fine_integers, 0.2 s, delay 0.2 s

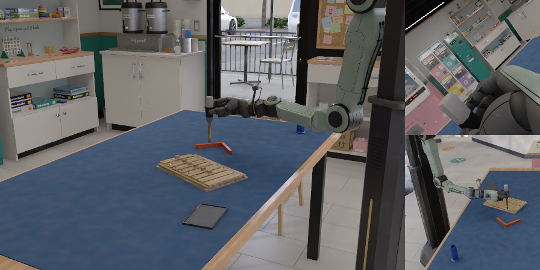R 640 263 205, 20 96 -22, 98 -19 4, 23, tips 20 37 147, 31 79 149, 7 79 149, -13 51 68. Base. Camera -990 1131 637, 86 -43 -28, -45 -89 -1
63964,26333,20516,-15151,-12943,-12560,2311,1986,3724,14738,3136,7942,14942,715,7949,14854,-1338,5133,6758,0,0,0

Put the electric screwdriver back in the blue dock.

65871,16697,21765,-16536,-11774,-13681,800,2418,7146,13325,2900,6342,14429,750,6261,14146,-1336,5108,6729,0,0,0
